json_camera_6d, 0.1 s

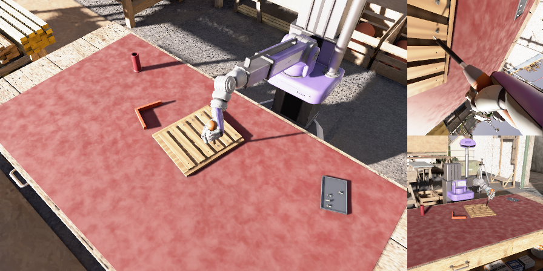R -13 17 1191, -80 60 -4, 60 79 -10, 0, tips 36 65 102, 19 31 73, 6 29 74, -8 26 69, -20 27 68. Base. Camera 1092, 0 -63 -77
{"arm": {"position": [-0.013, 0.017, 1.191], "rotation": [0.026, 0.100, 0.995, 0.600, 0.794, -0.096], "gripper": 0.000, "thumb": [0.036, 0.065, 0.102], "index": [0.019, 0.031, 0.073], "middle": [0.006, 0.029, 0.074], "ring": [-0.008, 0.026, 0.069], "little": [-0.020, 0.027, 0.068]}, "base": [0.000, 0.000, 0.000]}

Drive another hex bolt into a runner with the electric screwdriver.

{"arm": {"position": [-0.024, 0.024, 1.186], "rotation": [0.034, 0.099, 0.995, 0.603, 0.791, -0.099], "gripper": 0.000, "thumb": [0.034, 0.069, 0.100], "index": [0.020, 0.031, 0.063], "middle": [0.006, 0.028, 0.072], "ring": [-0.009, 0.029, 0.053], "little": [-0.017, 0.027, 0.052]}, "base": [0.000, 0.000, 0.000]}
